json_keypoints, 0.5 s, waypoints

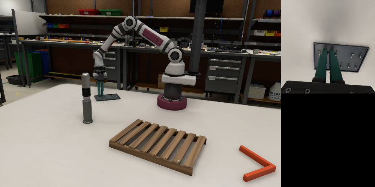R 23 -444 16, 9 7 -99, -61 79 0, 6. Camera 1126 136 428, -91 -27 -31, -29 96 3
{"arm": {"points": [11.6, -452.7, 135.1, 30.9, -454.2, 16.0, 15.0, -433.7, 16.0]}}

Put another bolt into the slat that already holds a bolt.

{"arm": {"points": [109.0, -399.9, 165.7, 142.2, -411.9, 50.3, 138.1, -386.7, 49.3]}}
